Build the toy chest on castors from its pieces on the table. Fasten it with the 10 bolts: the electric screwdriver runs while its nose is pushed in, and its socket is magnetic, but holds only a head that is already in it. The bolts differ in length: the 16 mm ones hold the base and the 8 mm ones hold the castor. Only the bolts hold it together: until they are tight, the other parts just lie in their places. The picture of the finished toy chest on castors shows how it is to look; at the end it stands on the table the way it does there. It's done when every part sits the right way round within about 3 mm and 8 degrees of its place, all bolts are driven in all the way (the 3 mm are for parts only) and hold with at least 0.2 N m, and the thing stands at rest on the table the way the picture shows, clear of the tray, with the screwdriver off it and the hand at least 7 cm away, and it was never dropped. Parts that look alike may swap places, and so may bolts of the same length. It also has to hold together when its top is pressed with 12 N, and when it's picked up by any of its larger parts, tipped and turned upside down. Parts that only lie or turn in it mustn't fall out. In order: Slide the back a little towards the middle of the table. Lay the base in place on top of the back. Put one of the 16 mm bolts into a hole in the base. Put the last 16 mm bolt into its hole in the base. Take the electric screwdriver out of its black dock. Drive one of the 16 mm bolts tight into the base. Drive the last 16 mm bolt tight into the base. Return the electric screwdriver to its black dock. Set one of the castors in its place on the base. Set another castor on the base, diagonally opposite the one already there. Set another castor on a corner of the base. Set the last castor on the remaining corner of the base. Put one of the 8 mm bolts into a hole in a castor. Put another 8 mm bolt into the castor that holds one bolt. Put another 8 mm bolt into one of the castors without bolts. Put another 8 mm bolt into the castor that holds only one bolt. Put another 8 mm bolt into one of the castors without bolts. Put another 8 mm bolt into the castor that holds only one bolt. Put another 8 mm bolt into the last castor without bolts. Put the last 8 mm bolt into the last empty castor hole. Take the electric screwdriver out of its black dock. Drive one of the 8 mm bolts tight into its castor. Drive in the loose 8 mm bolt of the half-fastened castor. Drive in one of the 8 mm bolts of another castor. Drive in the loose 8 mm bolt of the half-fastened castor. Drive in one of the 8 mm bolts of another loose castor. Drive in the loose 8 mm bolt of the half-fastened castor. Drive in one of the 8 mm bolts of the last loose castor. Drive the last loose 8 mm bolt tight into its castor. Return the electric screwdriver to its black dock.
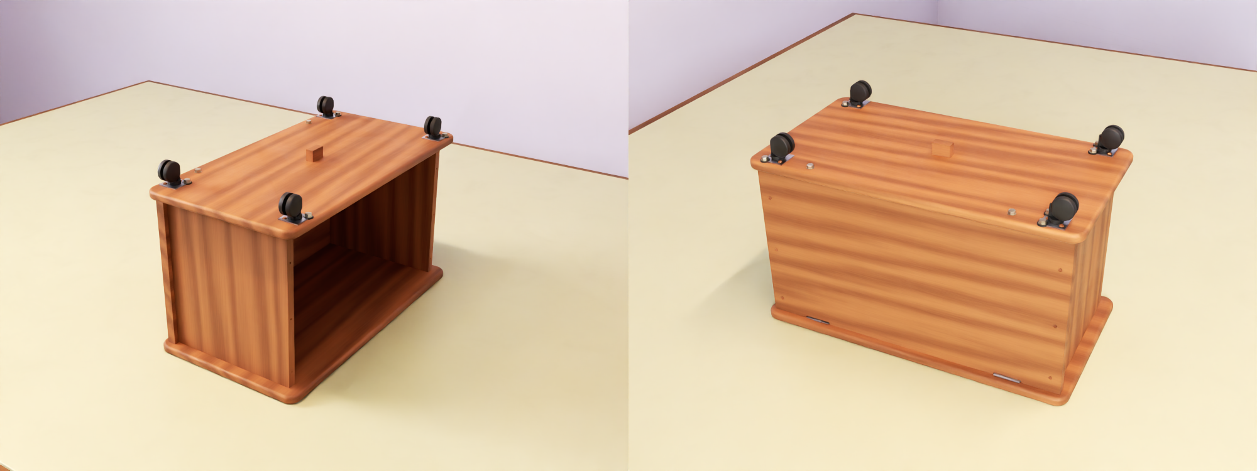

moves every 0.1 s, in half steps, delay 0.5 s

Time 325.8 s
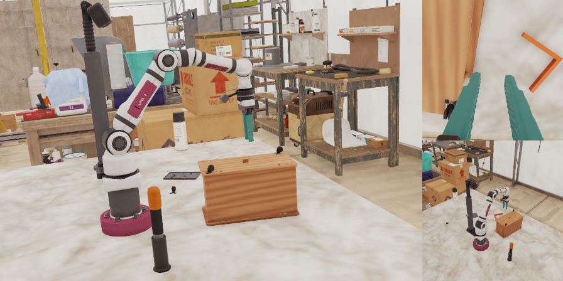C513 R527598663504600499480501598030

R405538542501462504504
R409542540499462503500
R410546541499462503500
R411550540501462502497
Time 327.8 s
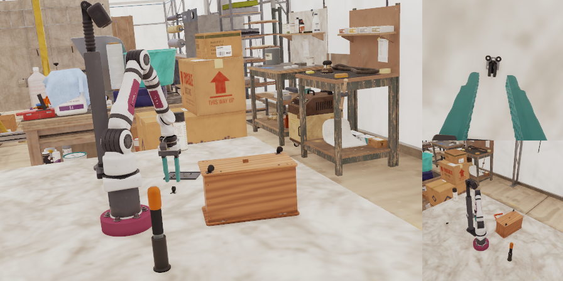C513 R451642697502600500404502528034

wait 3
R500502500500500500503
R501504497
R501508497501500502495
R499512498
R500516500500500500487
R502518499
R502520499500502500500
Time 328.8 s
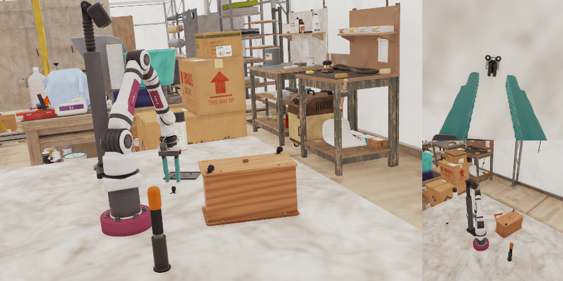C513 R451642697502600500404501528034

R502520499
R500518500
R500514500
R500510500502500499503
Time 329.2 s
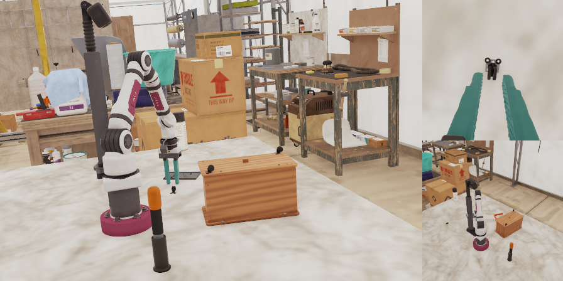C513 R451645697501600501404501528024

R500506500
R500504500
R500502500500500500495
hold
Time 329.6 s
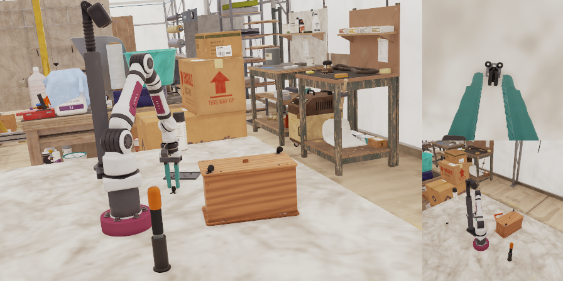C513 R451649696501600501404501529024

R500500500500500500473
hold
hold
hold
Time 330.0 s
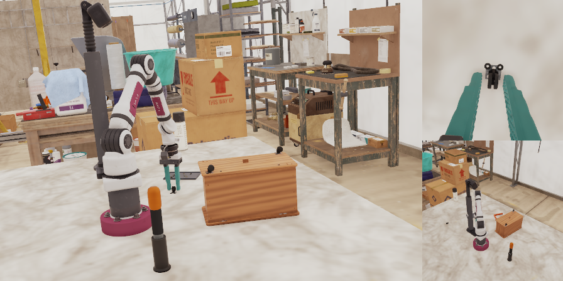C513 R451651696501600501404501529027

hold
hold
hold
hold
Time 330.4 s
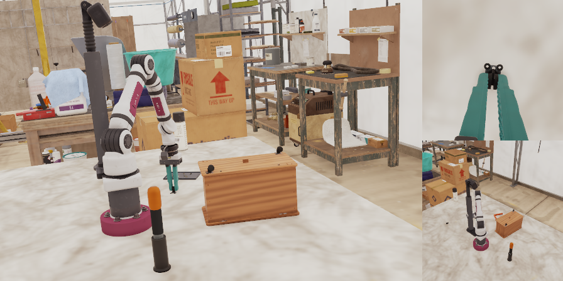C513 R451651696501600501404501529011

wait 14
R500496500
R499490498
R499482498
R501472497500502500500
R506458491498508501500
R512440482498516501500
R518428473498524501500
R525420466500530500500
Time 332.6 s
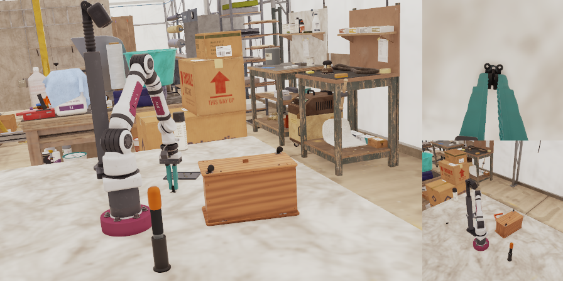C513 R451649696501600501404501529011

R531416457497536499500
R536416449497542499500
R540418442497548499500
R546424435497550499500
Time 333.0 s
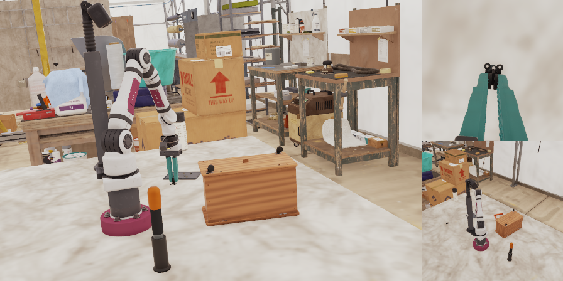C513 R453641694501600501406501534011

R550430430497554499500
R550434428497556499500
R552440424496558501500
R557448423496558501500
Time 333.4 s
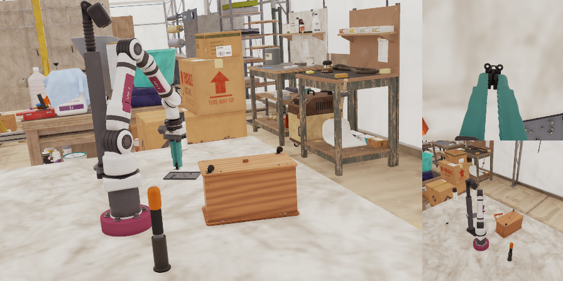C513 R460622685501600502420500559011

R558458422496554501500
R557466420496548498500
R552480424496536498500
R546492433496526498500
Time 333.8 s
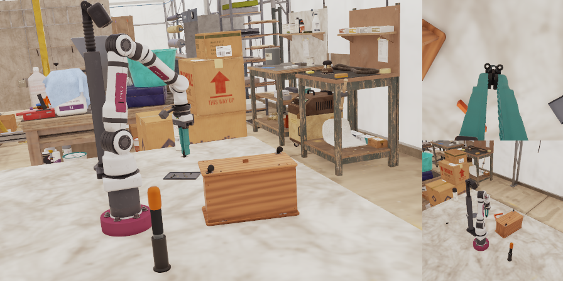C513 R469609672502600502443500582011

R537504448497514499500
R527510465497506499500
R515514480
R506512491
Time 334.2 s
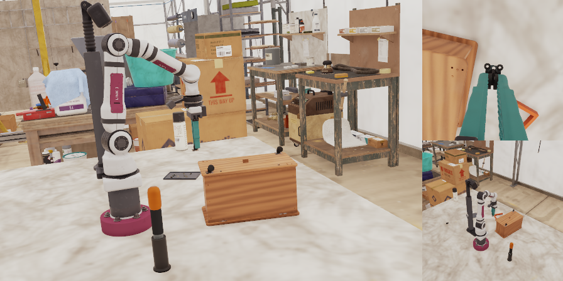C513 R481599654501600500481500598011

R501508497
hold
hold
hold
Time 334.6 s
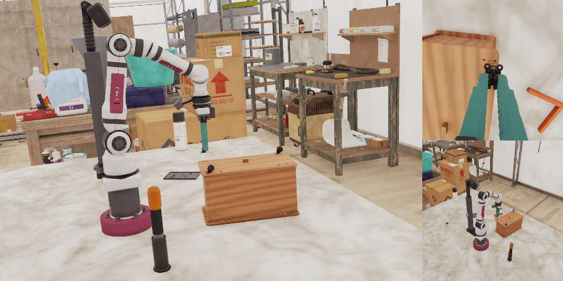C513 R488600645501600499490501599011

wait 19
R500502500
R500504500
R500508500
R499510498
R499512498
R499514498
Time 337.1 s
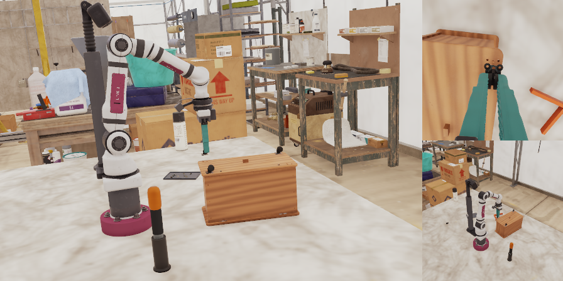C513 R489601644501600499490502599011

R497514499500498500500
R497512499
R500510500
R499508498
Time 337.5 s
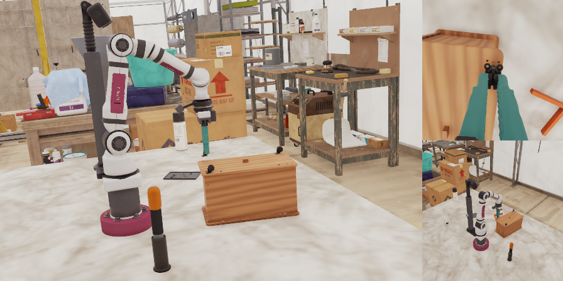C513 R489603644501600499490502599011

R497506499
R498506501
hold
hold
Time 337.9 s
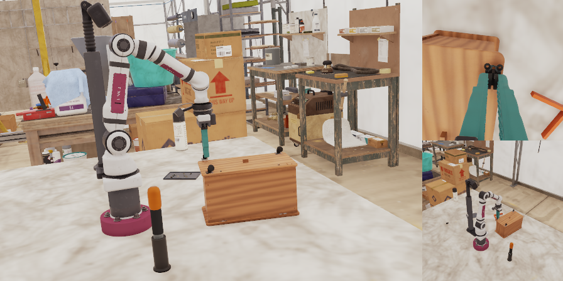C513 R488605644501600499489501599011

R500504500
hold
hold
hold
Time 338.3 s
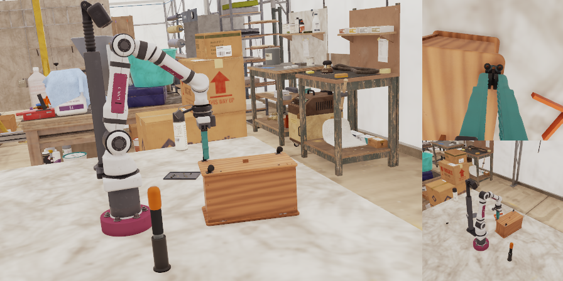C513 R488607644501600499489502599011

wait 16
R500500500
R500500500500500500514
R500498500500500500511
hold
hold
hold
hold
hold
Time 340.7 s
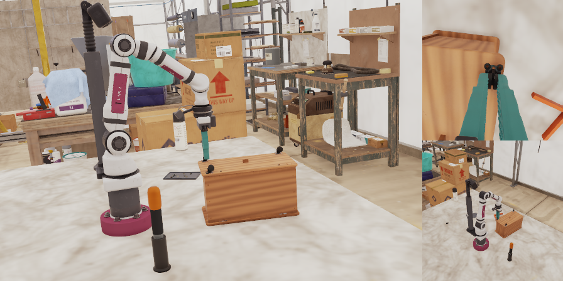C513 R488607644502600499489502599016

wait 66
R500494500
R500488500
R501478502
R502472506500500500505
R502468518
R503470534500500500504
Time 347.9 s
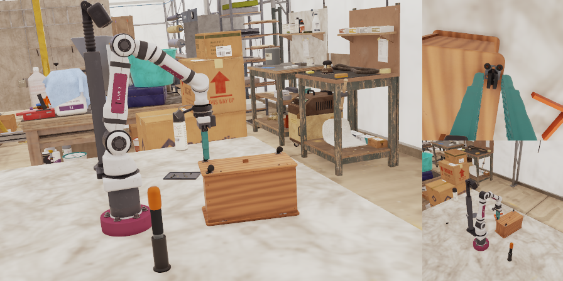C513 R488607644502600499489502599022

R504476553
R502486571
R497496589
R489504602503500501504
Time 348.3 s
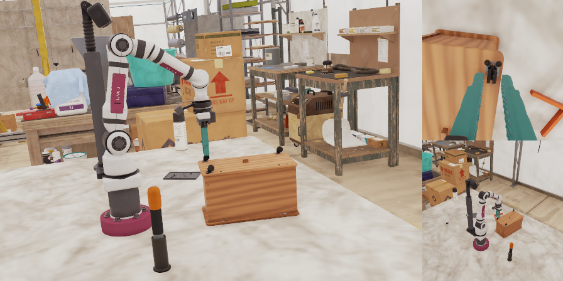C513 R488602644502600499489502599022

R483506608503502498500
R477508612503502498505
R469512612503502498500
R463514609503502498500
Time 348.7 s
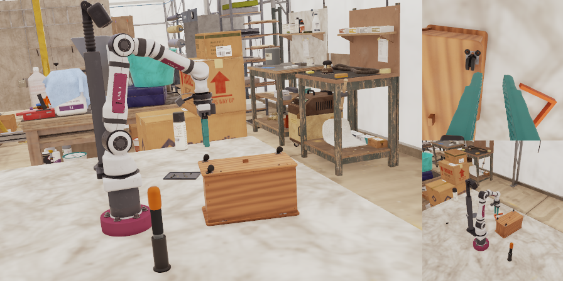C513 R489597655502600498489502599026

R457514604504502495500
R450516601504502495500
R445518597
R440520593503502498503
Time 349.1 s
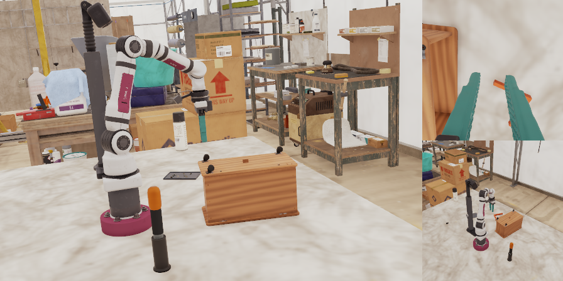C513 R486598676503600497490503599031

R435522590505502497500
R428522587505502497500
R423524583503502498500
R420524578503502498500
